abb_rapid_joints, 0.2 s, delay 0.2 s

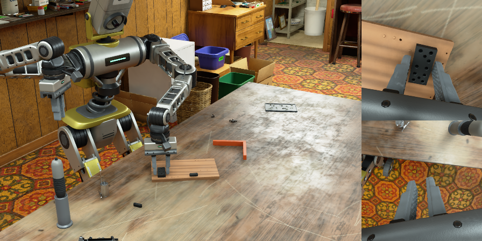R joints 145 73 -124 97 -73 107 -12, 379 -414 302, 0 0 -100, 56 -83 0, 15. L joints 79 -9 -97 55 -96 80 27, 470 -94 23, 0 0 -100, -62 -78 0, 34. Torso joints 349. Base. Camera 1665 -1073 853, -69 62 -38, 68 74 -2
T_ROB_R: MoveAbsJ [145.2,72.8,-124.5,97.4,-72.6,106.7,-11.8], vmax, fine, tool0;
T_ROB_R: g_MoveTo 15.2;
T_ROB_L: MoveAbsJ [79.2,-9.3,-97.1,55.1,-95.7,79.7,27.0], vmax, fine, tool0;
T_ROB_L: g_MoveTo 33.7;
Set_torso [348.7];
Set_base [0.0,0.0,0.0];

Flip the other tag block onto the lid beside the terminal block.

T_ROB_R: MoveAbsJ [138.9,68.6,-124.4,96.2,-72.4,100.2,-20.6], vmax, fine, tool0;
T_ROB_R: g_MoveTo 61.8;
T_ROB_L: MoveAbsJ [80.7,-8.4,-96.1,56.8,-94.9,80.9,27.8], vmax, fine, tool0;
